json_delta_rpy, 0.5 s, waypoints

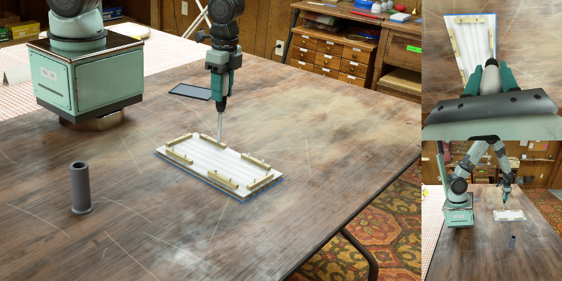R 399 120 169, 0 0 -100, -12 99 0, 35. Camera 1155 -823 655, -57 68 -46, 75 66 5

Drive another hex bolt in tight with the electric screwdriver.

{"arm": {"position": {"x": 2.4, "y": 0.3, "z": 8.5}, "rotation": {"roll": -0.2, "pitch": 0.4, "yaw": -0.1}, "grip": 0.26}}
